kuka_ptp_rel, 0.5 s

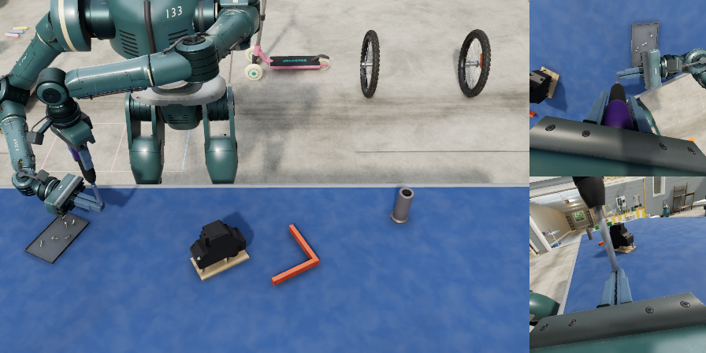R joints 8 49 -34 92 -41 48 -104, 421 -154 87, 28 95 -15, 96 -28 0, 2. L joints 100 -12 -95 67 -78 88 36, 424 -147 258, 1 1 -100, -67 -74 -1, 35. Torso joints 411. Base. Camera 1233 290 1035, -69 -1 -72, 0 100 -1

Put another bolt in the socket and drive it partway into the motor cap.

R: GRIP(0.0)
L: PTP_REL {A1 1.61, A2 0.01, A3 -1.84, A4 0.06, A5 2.50, A6 -1.11, A7 40.36}
L: GRIP(0.0)
